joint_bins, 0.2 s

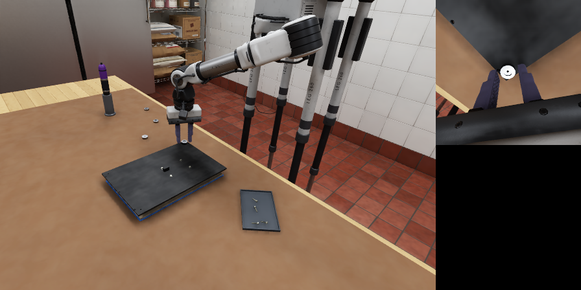R joints -55 107 110 126 88 64 46, 628 -23 49, 1 0 -100, 91 -41 1, 30. Torso joints 614. Base. Camera 1101 641 529, -59 -61 -52, -74 67 6

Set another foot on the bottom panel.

135 133 117 128 117 134 123 74 128 128 128 128
